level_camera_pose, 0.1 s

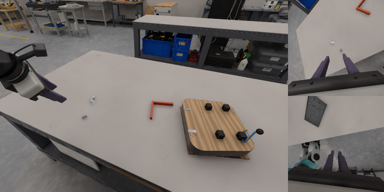R 660 349 -65, -35 87 -35, 71 0 -70, 18. L -328 305 369, -3 85 53, 68 41 -61, 57. Base. Camera 562, 0 66 76, 100 0 0
R665587234465587465571500430018 L418576342497585553568541439057 B500500500

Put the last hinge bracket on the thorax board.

L418577343497585553568540439057
